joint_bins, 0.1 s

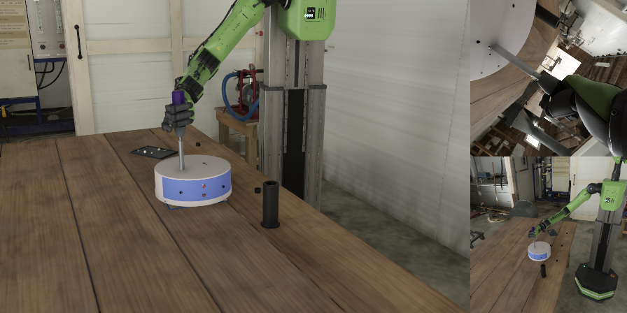R joints 9 43 74 -7 -48, 609 -565 237, 60 -80 -11, 79 61 -10, 0, tips 35 64 103, 20 37 69, 6 36 69, -9 33 64. Torso joints 778. Base. Camera 1751 -574 508, -94 16 -31, 17 98 -1

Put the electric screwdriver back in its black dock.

128 129 129 127 129 1 128 128 128 128 128 128 128 128 128 128 128 128 128 128 128 128
